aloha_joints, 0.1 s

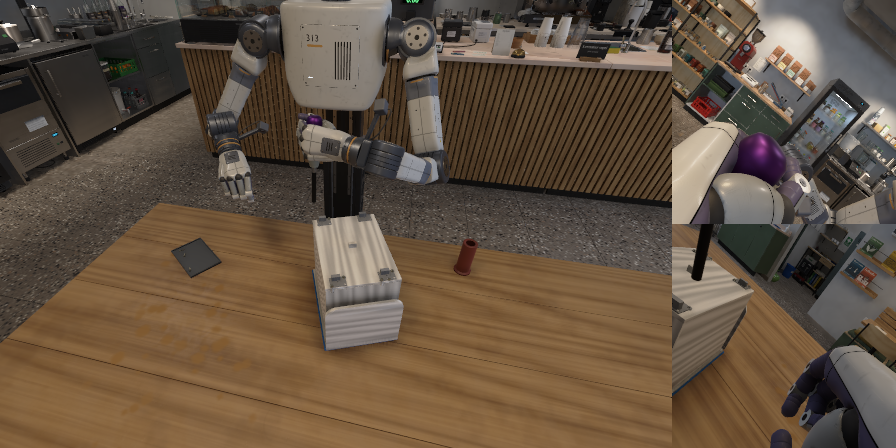R joints -4 34 -13 131 36 -58 6, 447 -143 218, 22 25 -94, 83 46 32, 4, tips 17 33 107, 18 61 108, 7 43 74, -10 40 66, -21 39 59. L joints 22 16 -20 106 113 -79 18, 372 -8 408, -79 -61 -7, -58 78 -22, 0, tips 36 -65 102, 20 -35 72, 5 -34 70, -9 -32 64, -22 -31 61. Torso joints 799. Base. Camera 1103 223 712, -77 -16 -62, -21 98 0
[0.377, 0.275, -0.342, 1.856, 1.975, -1.378, 0.307, 0.00, 0.036, -0.065, 0.102, 0.020, -0.035, 0.072, 0.005, -0.034, 0.070, -0.009, -0.032, 0.064, -0.022, -0.031, 0.061, -0.069, 0.585, -0.230, 2.292, 0.626, -1.016, 0.106, 0.04, 0.017, 0.033, 0.107, 0.018, 0.061, 0.108, 0.007, 0.043, 0.074, -0.010, 0.040, 0.066, -0.021, 0.039, 0.059, 0.799, 0.000, 0.000, 0.000]

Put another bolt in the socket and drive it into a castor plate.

[0.406, 0.257, -0.381, 1.885, 1.939, -1.404, 0.241, 0.00, 0.033, -0.070, 0.099, 0.021, -0.042, 0.054, 0.007, -0.044, 0.056, -0.010, -0.042, 0.056, -0.022, -0.040, 0.050, -0.147, 0.502, -0.174, 2.303, 0.460, -1.043, 0.203, 0.03, 0.017, 0.033, 0.107, 0.018, 0.060, 0.108, 0.007, 0.044, 0.074, -0.010, 0.040, 0.065, -0.021, 0.039, 0.059, 0.799, 0.000, 0.000, 0.000]
